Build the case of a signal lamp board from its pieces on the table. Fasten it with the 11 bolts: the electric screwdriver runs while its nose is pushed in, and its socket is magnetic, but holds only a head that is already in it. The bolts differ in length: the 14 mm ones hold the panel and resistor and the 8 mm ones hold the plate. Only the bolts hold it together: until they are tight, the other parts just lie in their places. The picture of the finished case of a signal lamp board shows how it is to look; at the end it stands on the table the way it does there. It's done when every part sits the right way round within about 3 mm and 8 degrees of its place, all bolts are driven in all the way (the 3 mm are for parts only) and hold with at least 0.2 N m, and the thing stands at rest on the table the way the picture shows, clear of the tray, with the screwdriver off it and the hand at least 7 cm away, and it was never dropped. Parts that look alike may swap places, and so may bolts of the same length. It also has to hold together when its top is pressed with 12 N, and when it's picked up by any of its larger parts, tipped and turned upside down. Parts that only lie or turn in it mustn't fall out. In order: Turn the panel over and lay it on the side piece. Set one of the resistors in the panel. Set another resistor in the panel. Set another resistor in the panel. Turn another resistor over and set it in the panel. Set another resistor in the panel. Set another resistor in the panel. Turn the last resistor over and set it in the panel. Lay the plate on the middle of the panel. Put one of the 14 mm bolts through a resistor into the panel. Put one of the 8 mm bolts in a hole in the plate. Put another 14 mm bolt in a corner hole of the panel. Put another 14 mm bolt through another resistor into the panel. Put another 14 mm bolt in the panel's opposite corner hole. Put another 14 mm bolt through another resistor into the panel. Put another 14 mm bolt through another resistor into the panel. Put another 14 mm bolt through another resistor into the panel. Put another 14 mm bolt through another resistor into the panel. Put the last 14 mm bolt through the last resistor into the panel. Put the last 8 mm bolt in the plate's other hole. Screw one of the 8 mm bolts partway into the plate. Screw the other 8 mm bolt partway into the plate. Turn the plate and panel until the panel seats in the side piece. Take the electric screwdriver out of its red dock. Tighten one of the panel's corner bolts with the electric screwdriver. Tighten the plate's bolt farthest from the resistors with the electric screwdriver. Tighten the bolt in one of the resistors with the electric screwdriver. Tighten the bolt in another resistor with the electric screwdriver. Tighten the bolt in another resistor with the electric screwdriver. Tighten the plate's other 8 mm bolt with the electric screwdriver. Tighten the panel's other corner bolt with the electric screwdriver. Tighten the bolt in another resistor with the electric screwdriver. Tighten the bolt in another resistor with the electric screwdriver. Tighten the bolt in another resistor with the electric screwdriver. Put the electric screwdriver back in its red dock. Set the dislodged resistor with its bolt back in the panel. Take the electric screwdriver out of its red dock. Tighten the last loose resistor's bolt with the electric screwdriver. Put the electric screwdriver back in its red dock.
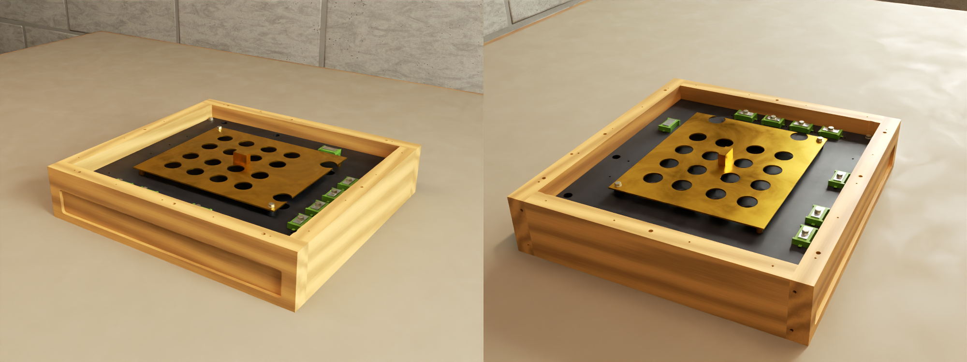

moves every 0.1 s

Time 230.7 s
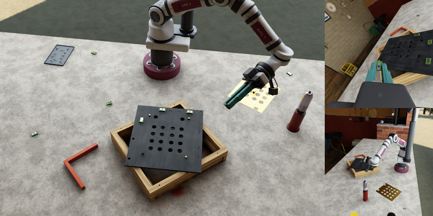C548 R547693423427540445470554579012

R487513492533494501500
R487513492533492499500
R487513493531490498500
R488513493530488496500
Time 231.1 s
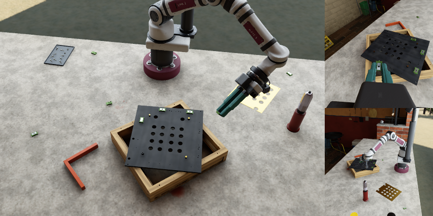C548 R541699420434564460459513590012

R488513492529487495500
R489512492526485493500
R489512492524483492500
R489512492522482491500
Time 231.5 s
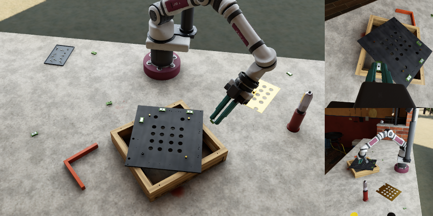C548 R536704416449582475439485578012

R489511492520482490500
R489510491518481489500
R489510491516480489500
R490511491513479488500
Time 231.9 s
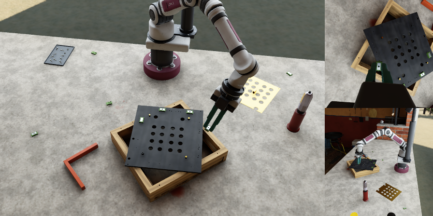C548 R532708413466593485420480556012

R491511490510479488500
R490510490507479488500
R489510491506479488500
R490511491503482489500
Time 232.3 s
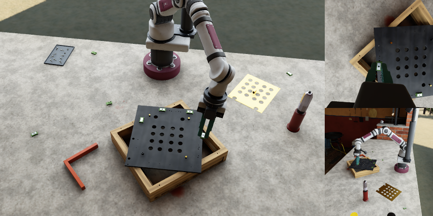C548 R528713409488599490404491526012

R492512491501485491500
R495516494500490494500
R497520497500494497500
R499518498
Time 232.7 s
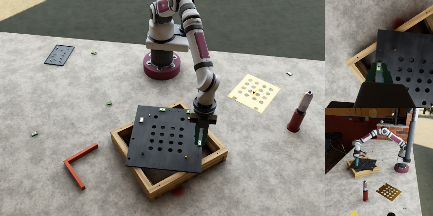C548 R526721406499599490400500510012

R500514499
R500508500500500499500
hold
R500500500500500500500
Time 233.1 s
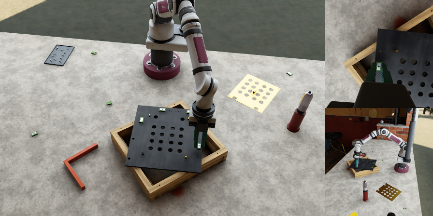C548 R526724405500599490400501510012

hold
hold
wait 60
R500501500
R499502500
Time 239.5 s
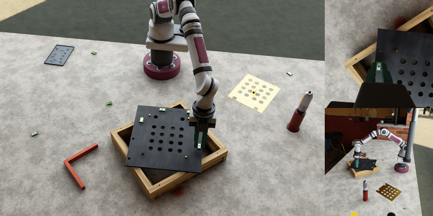C548 R526724405500599490400501510012

R499504500
R499505500
R499505500
R500504500
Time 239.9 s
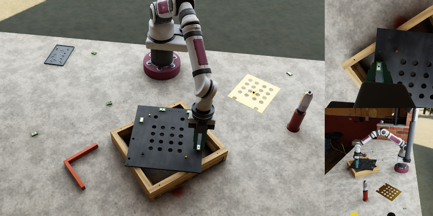C548 R525726405500600490400501510012

R500503500
R500503500
R500503500
R500503500
R500504500
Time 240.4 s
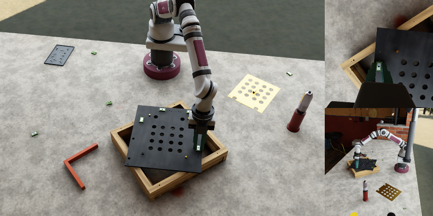C548 R525727406500600490400501510012

R500505500
R500500500
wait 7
R500499500500500500514
R500499500500500500508
hold
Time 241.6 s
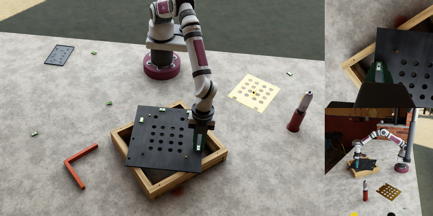C548 R525726406500599490400501510013

hold
hold
R500498500
R500495500
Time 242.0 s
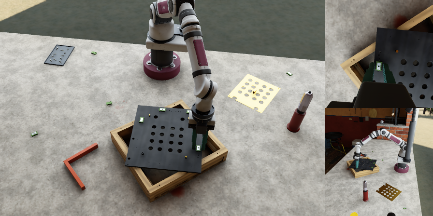C548 R525726405500599490400501510020

R500493500
R500493500
R500495500
hold
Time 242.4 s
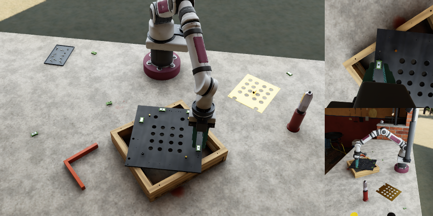C548 R525724405500599490400501510020

R500499500
hold
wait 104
R500496500
R500490501
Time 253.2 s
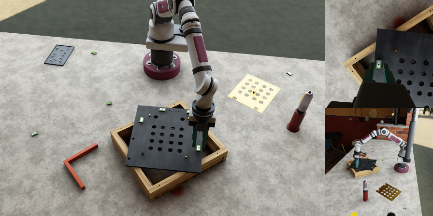C548 R525723406500599490400501510020

R497482502500502500500
R493477503501505500505
R482482506502512500500
R469494511502520501503
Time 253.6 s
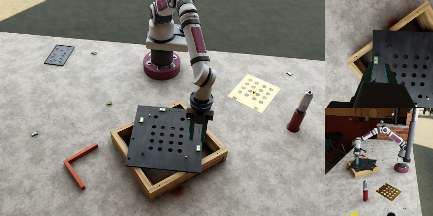C548 R523715406500600490401501515025

R462502515502525501500
R460504518503527501500
R460505520503528502500
R460505520503529502503
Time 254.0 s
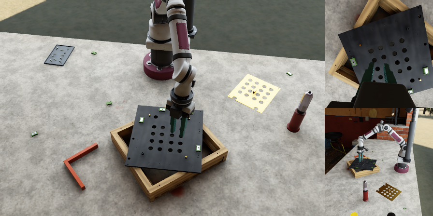C548 R505716414495600495416498554023

R461505521502529502500
R461505522502529502505
R462505523502528502500
R462506524502529503500
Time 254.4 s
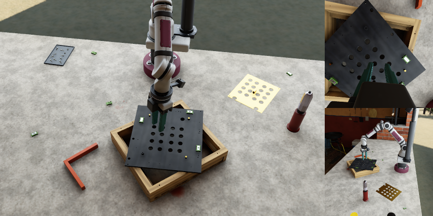C548 R489718423493600501446495584028

R464506525502529503500
R465506526501529503500
R467506526501529503500
R468505527501529503504
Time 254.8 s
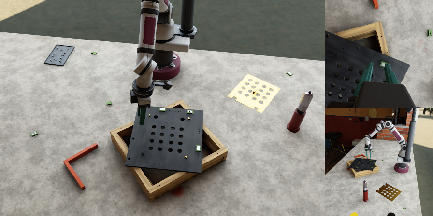C548 R474720433491599506485493599028

R469505528501530503500
R469505528501530503505
R470505528501530504500
R473506529501529504500
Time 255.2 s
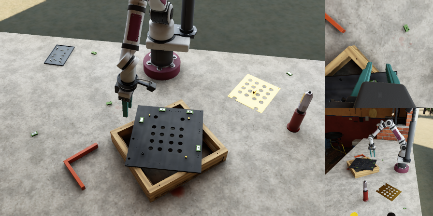C548 R461722445491599511529492595033

R474506530501530504500
R474505530500530504503
R475505529500530504500
R477506529501530504500
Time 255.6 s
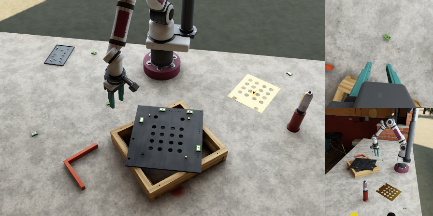C548 R451724455491599514563494578036

R479507528501529504500
R480508528500528504500
R484511523500522504500
R490515516501515503505
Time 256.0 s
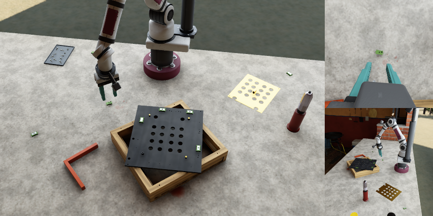C548 R442728468493598518590498543036

R495519509501508502500
R499522504
R500520502500501501497
R500516501
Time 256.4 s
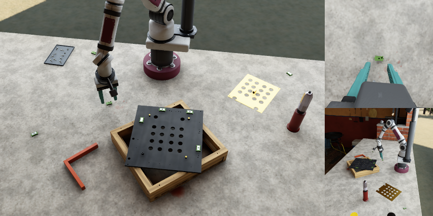C548 R440737470493598519593500536041

R500510500
hold
R500500500
hold
hold
